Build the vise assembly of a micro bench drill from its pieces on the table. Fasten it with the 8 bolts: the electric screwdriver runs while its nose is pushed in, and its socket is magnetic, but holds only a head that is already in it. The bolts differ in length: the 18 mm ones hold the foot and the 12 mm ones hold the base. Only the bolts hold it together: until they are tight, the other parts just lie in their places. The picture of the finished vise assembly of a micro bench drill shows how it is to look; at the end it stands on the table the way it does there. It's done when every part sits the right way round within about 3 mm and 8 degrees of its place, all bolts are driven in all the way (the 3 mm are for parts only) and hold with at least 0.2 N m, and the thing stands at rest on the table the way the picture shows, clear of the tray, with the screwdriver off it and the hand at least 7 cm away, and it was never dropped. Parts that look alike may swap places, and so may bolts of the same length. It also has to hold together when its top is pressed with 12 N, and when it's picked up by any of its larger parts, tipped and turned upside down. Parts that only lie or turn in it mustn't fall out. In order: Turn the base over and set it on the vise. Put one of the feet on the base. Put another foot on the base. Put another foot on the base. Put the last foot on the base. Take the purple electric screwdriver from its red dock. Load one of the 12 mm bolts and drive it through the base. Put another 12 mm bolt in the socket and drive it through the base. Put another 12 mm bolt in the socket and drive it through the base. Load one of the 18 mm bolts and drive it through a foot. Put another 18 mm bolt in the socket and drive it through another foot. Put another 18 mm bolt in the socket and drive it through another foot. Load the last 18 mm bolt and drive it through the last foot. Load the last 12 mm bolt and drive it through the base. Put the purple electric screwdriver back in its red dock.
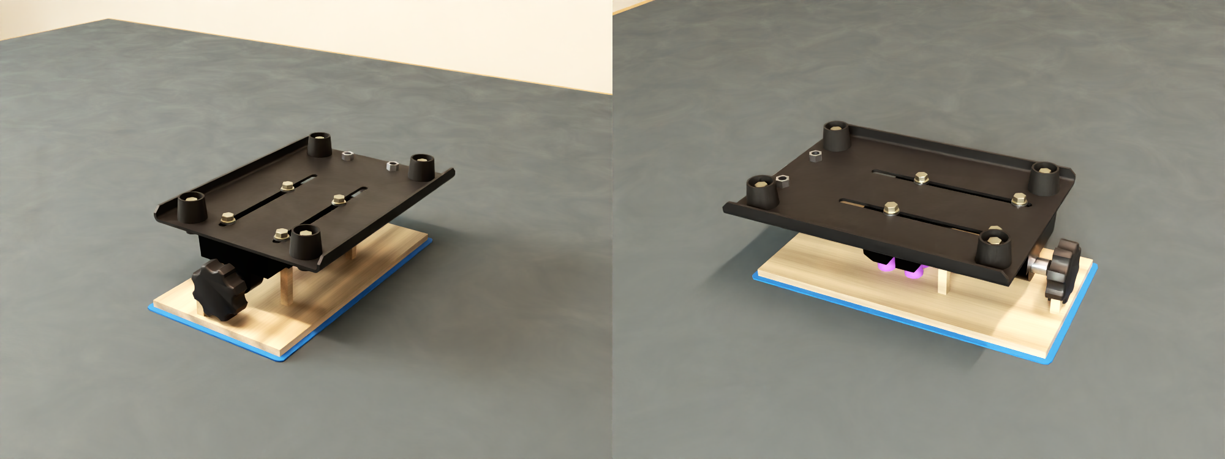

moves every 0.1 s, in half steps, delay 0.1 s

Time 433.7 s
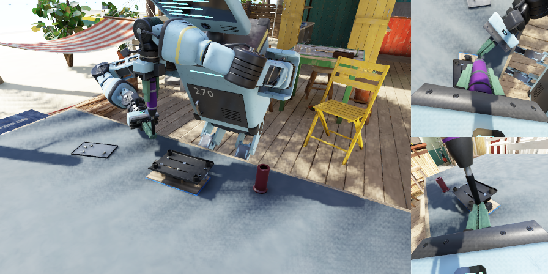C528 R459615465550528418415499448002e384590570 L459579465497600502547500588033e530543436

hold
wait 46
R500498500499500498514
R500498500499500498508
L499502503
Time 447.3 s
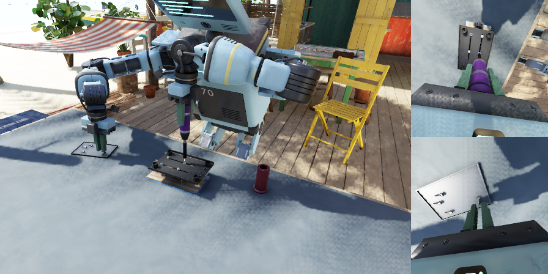C528 R408634470498600495596500472010e383580546 L488589442497600502547500588033e563548423

hold
hold
hold
hold
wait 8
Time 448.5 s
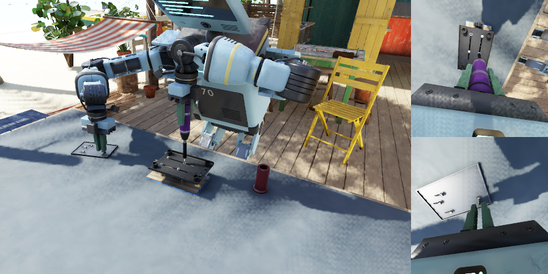C528 R408634470498600495596500472010e383580546 L488589442497600502547500588033e563548423

hold
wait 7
R501502502500498500505
R502504499500494500500
R502508499500494500500 L499500503
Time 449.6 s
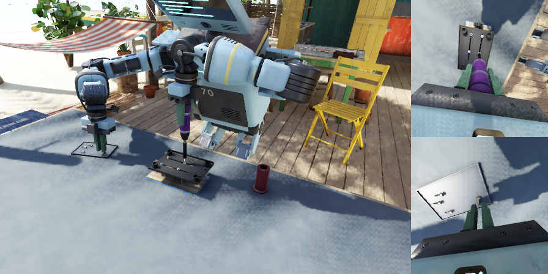C528 R408634470498600495596500473015e383580546 L488589442497600502547500588033e563548423

R502510499500496500497
R500510500 L500502500
R500508500 L500502500
R500508500
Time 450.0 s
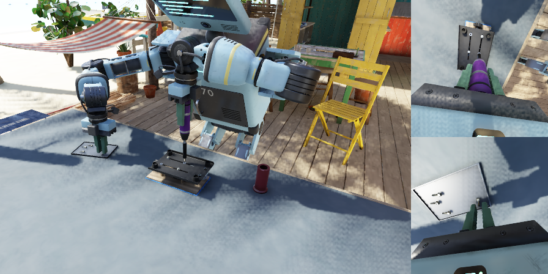C528 R408636470498600495597500476012e383580546 L488589443497600502547500588033e563548423

R500510500
R499508503
R501506502
R500504500 L500498500
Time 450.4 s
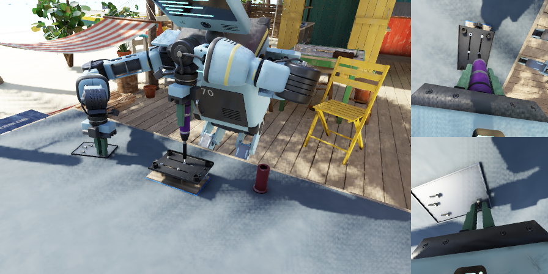C528 R408638470498600495597500476012e383581546 L488590443497600502547500588033e563548423

R500504500
R500504500
R500504500
hold
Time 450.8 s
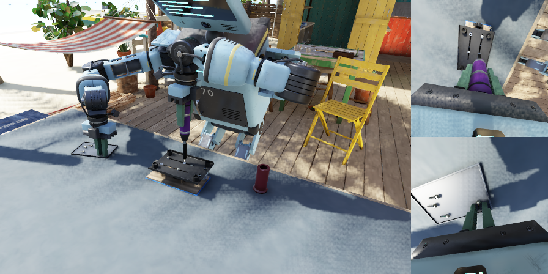C528 R408639470498600495597500476012e384582546 L488590443497600502547500588033e563548423

R500504500
R500500500
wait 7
R500498500500500500487
hold
R500500500
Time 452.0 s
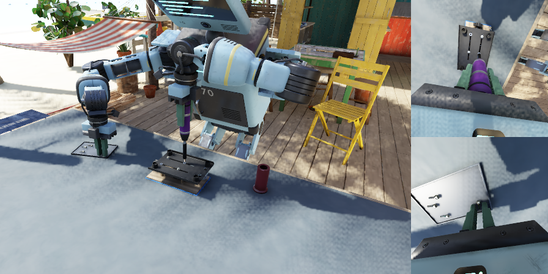C528 R408639470498600495597500476012e384582546 L488590443497600502547500588033e563548423

hold
hold
hold
hold
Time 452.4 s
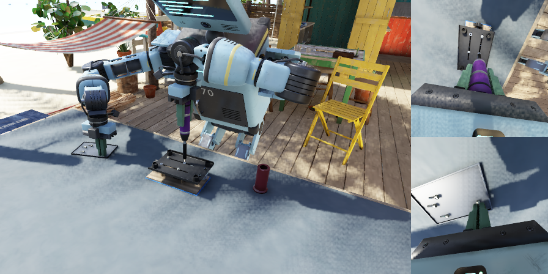C528 R408639470498600495597500476002e384582546 L488590443497600502547500588033e563548423

hold
hold
hold
hold
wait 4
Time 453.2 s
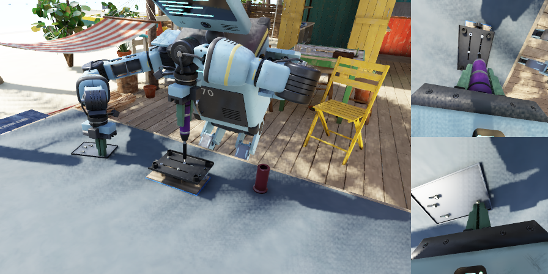C528 R408639470498600495597500476002e384582546 L488590443497600502547500588033e563548423

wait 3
L500500500
L500502500
L500504500
L500504500
L501504502
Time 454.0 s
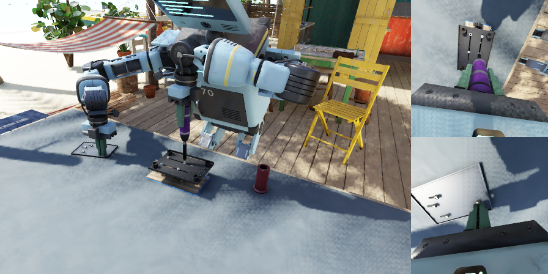C528 R408639470498600495597500476002e384582546 L488590443497600502547500588033e563549423

L501504502
L500504500
L500506500
L500506500
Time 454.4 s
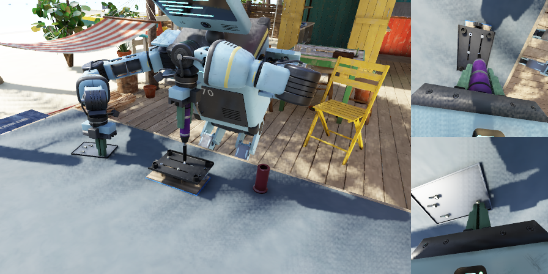C528 R408639470498600495597500476002e384582546 L488592443497600502547500588033e563550422

L500504500
L502502499
hold
hold
